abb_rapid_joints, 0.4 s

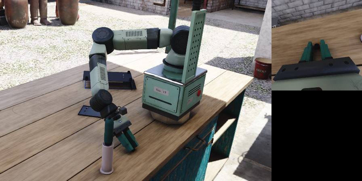R joints -28 93 57 104 -39 35 91, -40 382 782, -77 0 -64, 0 100 0, 26. Camera -594 1245 1478, 50 -77 -40, -82 -57 8
MoveAbsJ [-28.2,93.0,56.6,104.5,-39.3,35.5,90.9], vmax, fine, tool0;
g_MoveTo 25.9;

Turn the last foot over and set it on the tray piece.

MoveAbsJ [-42.8,75.6,45.7,111.4,-44.9,22.2,108.9], vmax, fine, tool0;
